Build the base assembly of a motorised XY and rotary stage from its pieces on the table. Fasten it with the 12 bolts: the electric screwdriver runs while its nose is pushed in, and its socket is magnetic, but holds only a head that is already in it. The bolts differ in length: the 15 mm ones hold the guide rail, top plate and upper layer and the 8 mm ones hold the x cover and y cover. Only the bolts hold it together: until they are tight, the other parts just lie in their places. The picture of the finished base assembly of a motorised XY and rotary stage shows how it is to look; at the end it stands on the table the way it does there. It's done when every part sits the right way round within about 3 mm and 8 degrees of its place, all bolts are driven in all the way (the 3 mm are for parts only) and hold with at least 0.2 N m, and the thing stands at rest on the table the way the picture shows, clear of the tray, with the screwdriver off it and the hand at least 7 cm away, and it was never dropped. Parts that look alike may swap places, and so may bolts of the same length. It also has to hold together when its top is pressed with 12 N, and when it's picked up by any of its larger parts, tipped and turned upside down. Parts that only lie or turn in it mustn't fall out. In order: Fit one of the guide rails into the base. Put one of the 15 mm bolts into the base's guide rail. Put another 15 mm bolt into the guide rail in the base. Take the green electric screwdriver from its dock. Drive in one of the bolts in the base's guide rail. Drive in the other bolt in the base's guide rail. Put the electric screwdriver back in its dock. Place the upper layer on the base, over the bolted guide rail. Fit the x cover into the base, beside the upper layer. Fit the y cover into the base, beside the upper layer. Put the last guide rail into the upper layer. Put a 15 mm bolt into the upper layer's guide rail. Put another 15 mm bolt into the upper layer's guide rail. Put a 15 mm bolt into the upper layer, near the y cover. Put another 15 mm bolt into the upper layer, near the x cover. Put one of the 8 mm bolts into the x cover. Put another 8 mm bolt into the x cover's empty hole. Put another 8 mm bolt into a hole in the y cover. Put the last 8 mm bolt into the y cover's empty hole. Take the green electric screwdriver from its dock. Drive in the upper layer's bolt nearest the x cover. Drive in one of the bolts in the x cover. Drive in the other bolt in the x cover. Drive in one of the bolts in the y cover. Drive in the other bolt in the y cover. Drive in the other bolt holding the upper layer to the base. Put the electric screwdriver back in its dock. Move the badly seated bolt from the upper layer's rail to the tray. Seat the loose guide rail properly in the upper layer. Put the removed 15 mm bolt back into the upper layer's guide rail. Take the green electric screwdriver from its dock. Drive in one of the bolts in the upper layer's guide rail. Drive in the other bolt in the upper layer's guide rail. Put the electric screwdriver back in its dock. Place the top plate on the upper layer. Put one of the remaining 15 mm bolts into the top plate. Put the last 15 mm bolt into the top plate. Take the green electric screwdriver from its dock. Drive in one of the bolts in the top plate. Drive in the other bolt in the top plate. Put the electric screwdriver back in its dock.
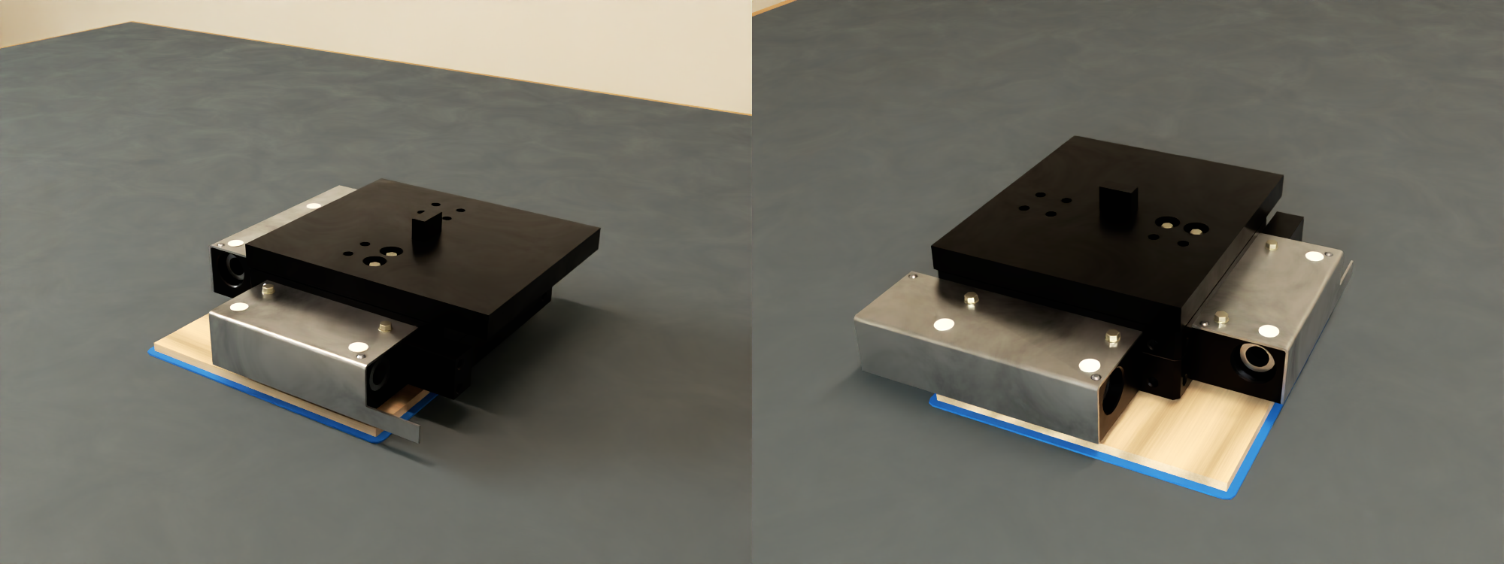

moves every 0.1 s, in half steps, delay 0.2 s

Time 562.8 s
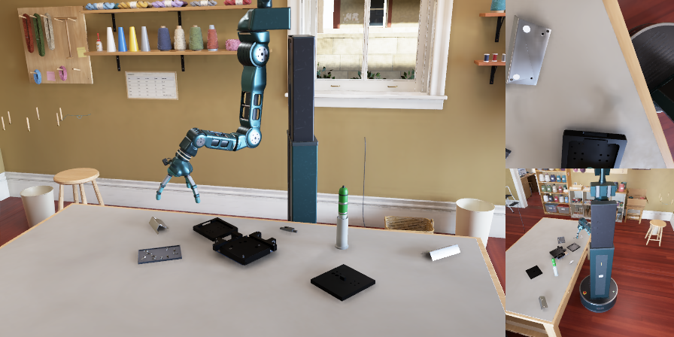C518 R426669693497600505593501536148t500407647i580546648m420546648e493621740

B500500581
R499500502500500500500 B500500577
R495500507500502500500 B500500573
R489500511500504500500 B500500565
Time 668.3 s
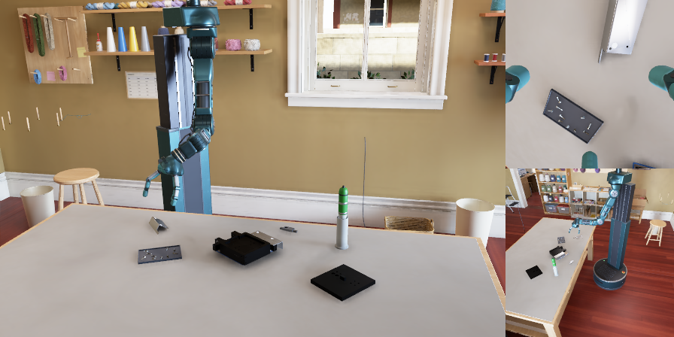C518 R411662670473593474595531511124t500429653i561535653m439535653e445611753

R451550541514476520500
R456552535512476519500
R468552527510482513500
R480544514505490506500
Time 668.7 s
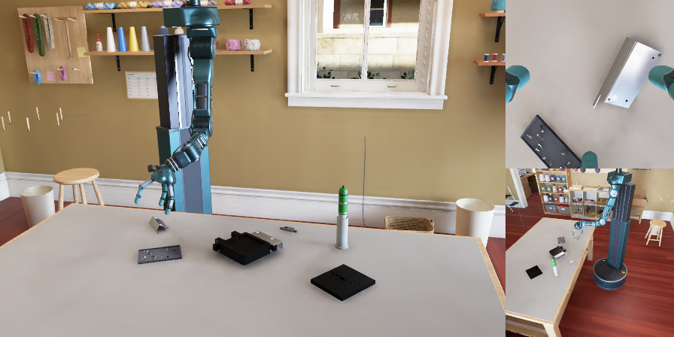C518 R400672678465591479586540532124t500429653i561535653m439535653e443613761

R491530505
R497514500
R500504500499500501500
hold
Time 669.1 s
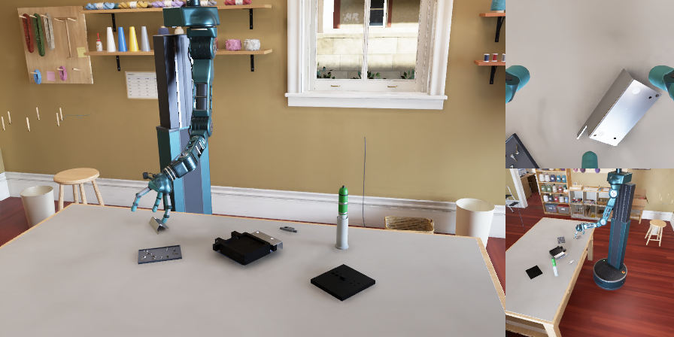C518 R395681682462590480580543542124t500429653i561535653m439535653e442614763

hold
hold
hold
hold
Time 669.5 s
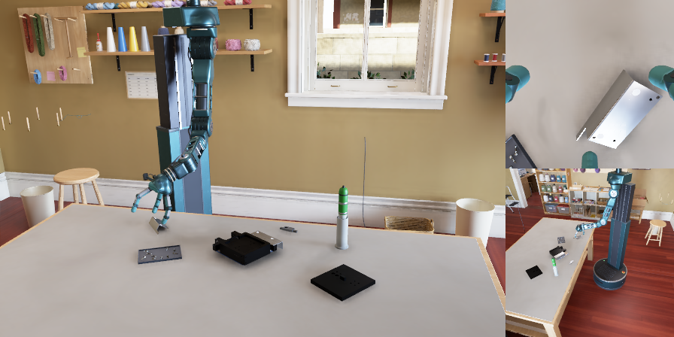C518 R395682682461590479580544542124t500429653i561535653m439535653e442614763

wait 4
R502500496
R500500492501500499500
R500500492
hold
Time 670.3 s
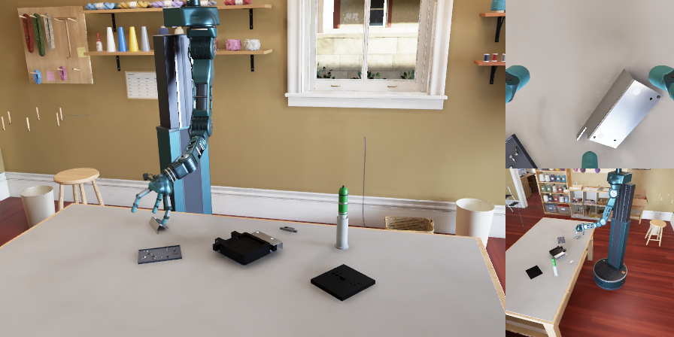C518 R396682682461590479580544541124t500429653i561535653m439535653e442614762

R500500500
hold
hold
hold
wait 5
